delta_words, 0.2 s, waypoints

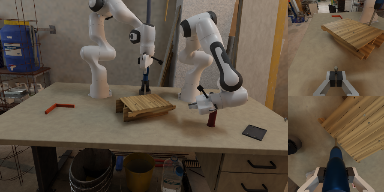R 25 252 1193, 0 100 0, -26 0 -97, 37. L 277 385 953, -94 31 16, 17 0 98, 2. Camera 515, 2 33 94, 100 -5 0

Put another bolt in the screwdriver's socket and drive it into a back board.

R left 1 down 4 away 1 tipaway 0 close 10 L close 2
